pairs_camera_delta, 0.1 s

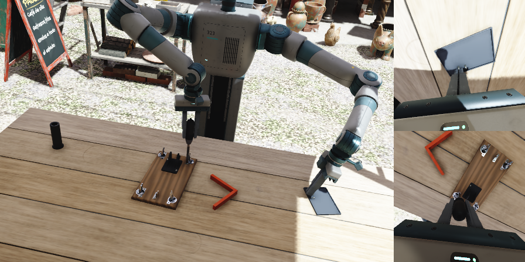R -29 13 1476, -8 84 54, -99 1 -16, 33. L 447 239 1466, -36 76 54, -12 53 -84, 2. Base. Camera 982, 8 -84 -54

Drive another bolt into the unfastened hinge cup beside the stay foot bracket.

R: position x=+1 y=+0 z=+0 rotation rx=-0.3 ry=+0.2 rz=-0.3 grip=-10 | L: position x=+0 y=+0 z=+0 grip=-2 | base forward=+0 left=+0 turn_left=+0.0
